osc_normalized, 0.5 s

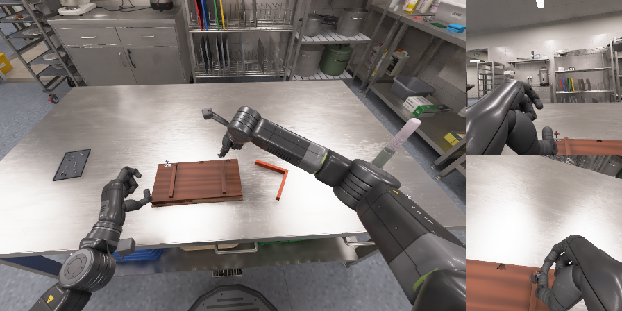R 568 1 99, -8 37 -93, 95 -25 -19, 0, tips 18 37 106, 20 52 107, 7 45 64, -10 43 56, -22 42 51. L 418 221 153, 78 -41 -48, -62 -36 -70, 19, tips 17 -23 106, 17 -71 108, 7 -43 75, -10 -40 66, -22 -39 60. Base. Camera 100 -4 602, 67 -5 -74, -6 -100 0

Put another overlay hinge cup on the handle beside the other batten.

[0.116, -0.086, -0.047, -0.400, -0.081, 0.309, 1.00, 0.000, 0.000, 0.000, 0.000, 0.000, 0.000, 0.000, 0.000, 0.000, 0.000, 0.000, 0.000, 0.000, 0.000, 0.000, 0.000, 0.000, 0.000, 0.000, 0.000, 0.000, 0.60, 0.000, 0.000, 0.000, 0.000, 0.000, 0.000, 0.000, 0.000, 0.000, 0.000, 0.000, 0.000, 0.000, 0.000, 0.000, 0.000, 0.000, 0.000]
